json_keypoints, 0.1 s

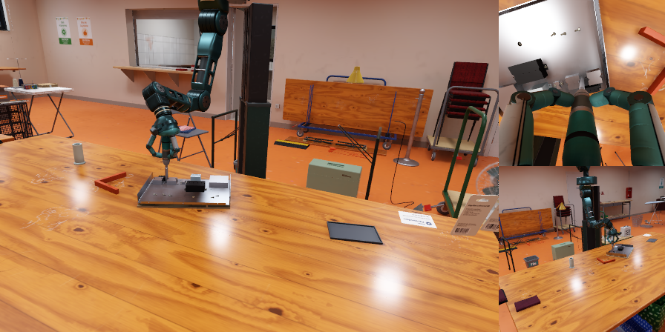R 279 341 117, 2 1 -100, 61 -79 1, 24, tips 0 -21 136, 18 11 136, -16 9 136. Base. Camera 199 1485 494, -19 -92 -34, -98 19 5
{"arm": {"points": [276.4, 340.3, 237.4, 265.9, 358.8, 117.3, 292.8, 324.0, 117.6], "thumb": [0.0, -21.0, 136.0], "index": [18.4, 10.6, 135.8], "middle": [-16.2, 9.3, 135.5]}, "base": [0.0, 0.0, 0.000]}

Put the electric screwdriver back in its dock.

{"arm": {"points": [276.2, 340.4, 238.2, 270.0, 352.6, 118.1, 287.8, 329.7, 118.3], "thumb": [0.0, -5.0, 124.8], "index": [3.4, -7.4, 119.9], "middle": [-4.1, -4.7, 124.3]}, "base": [-0.1, 0.0, 0.000]}
